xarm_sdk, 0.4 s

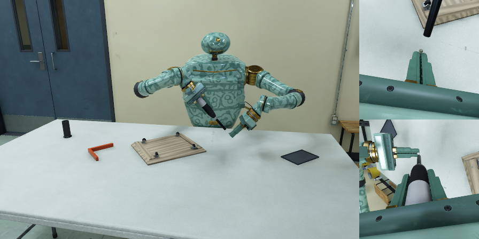R 558 -45 224, 0 65 -76, 26 -74 -62, 31. L 560 77 99, 1 -69 -72, -100 -1 0, 2. Base. Camera 1825 -62 578, -95 -9 -30, -9 100 -2
right.set_servo_cartesian([557.6, -44.5, 224.4, -140.8, -9.9, 11.7])
right.set_gripper_position(239)
left.set_servo_cartesian([560.4, 76.9, 99.3, -179.7, -43.6, -89.8])
left.set_gripper_position(12)
base.move(0.0, 0.0, 0.0)

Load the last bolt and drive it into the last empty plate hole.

right.set_servo_cartesian([559.7, -38.3, 223.5, -140.7, -10.0, 11.7])
right.set_gripper_position(6)
left.set_servo_cartesian([560.2, 76.9, 99.3, -179.7, -43.5, -89.8])
left.set_gripper_position(2)
